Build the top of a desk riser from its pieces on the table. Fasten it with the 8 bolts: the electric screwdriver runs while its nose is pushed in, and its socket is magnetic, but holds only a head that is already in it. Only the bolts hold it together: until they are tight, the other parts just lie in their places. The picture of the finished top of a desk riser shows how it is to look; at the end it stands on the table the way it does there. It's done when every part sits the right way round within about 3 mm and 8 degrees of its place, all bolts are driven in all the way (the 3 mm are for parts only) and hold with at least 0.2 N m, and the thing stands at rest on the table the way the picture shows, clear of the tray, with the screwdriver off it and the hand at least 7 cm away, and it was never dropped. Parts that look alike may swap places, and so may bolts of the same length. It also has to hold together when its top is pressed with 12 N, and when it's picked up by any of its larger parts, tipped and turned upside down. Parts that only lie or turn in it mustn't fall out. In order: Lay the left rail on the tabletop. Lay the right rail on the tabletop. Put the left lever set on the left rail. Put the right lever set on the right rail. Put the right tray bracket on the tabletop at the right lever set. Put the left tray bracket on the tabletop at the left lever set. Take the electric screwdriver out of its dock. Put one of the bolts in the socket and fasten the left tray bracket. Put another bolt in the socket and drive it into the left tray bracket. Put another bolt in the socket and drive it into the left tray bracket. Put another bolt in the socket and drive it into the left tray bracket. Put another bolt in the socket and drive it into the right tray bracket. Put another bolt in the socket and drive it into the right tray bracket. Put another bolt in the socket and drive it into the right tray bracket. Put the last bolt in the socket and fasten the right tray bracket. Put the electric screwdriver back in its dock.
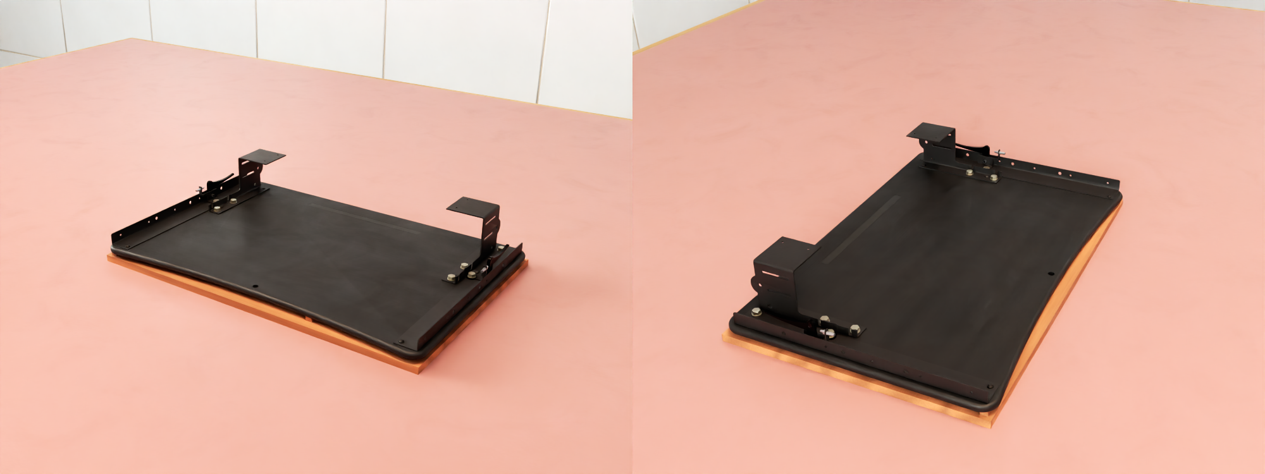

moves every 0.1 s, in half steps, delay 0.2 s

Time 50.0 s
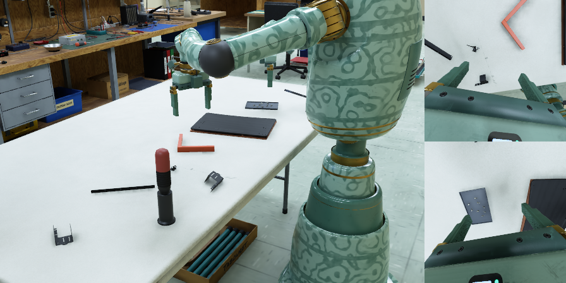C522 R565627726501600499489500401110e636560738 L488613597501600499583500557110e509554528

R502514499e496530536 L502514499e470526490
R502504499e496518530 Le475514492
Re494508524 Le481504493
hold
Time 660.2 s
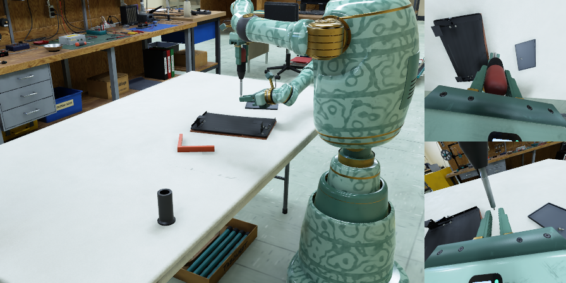C522 R534638714421523557558501581016e623606736 L534600714501600500562499579037e537553641

R504496464482502497500 L486492487500512500500
R492500457476502494500e484512480 L470494473500526500500
R478506452468504490500 L455494458500540500500
R467506449464504489500 L441496446500554500500
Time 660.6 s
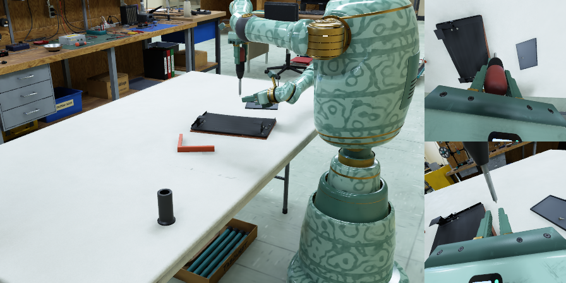C522 R536638708421528555559506581016e624609734 L533599713501600500565500576037e536553640

R464504446462504490500 L431494436500562500500
R464502444459506488500 L425494431500568500500
R466504443461508488500 L425496431500570500500
R468506444461508488500e463506454 L425496431498570501500
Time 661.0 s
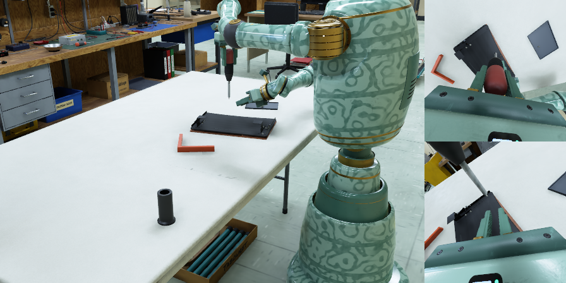C522 R529639696426549546563524574016e618612727 L519598701501600500591499541037e526556630

R468504444461510488500 L422498428498570501500
R468504444463510487500 L422498428500570500500e475530449
R469506446465510485500 L423500430500568500500
R473510456467510486500 L429504439501562502500
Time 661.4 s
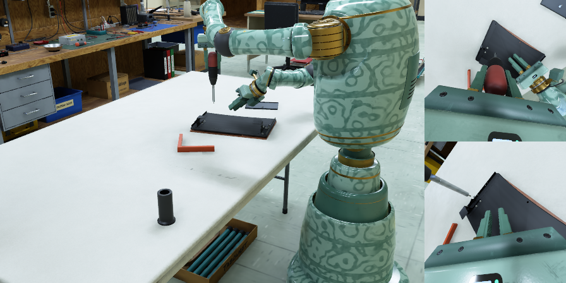C522 R522641684435567535571537560016e610613717 L503598686501600499600499490037e518560618

R478516465475508490500 L441508450501554502500e489512468
R487524475484506494500 L459516464500540500500
R494528485491502496500 L475524476498526501500
R500532494496500499500 L488534487498512501500
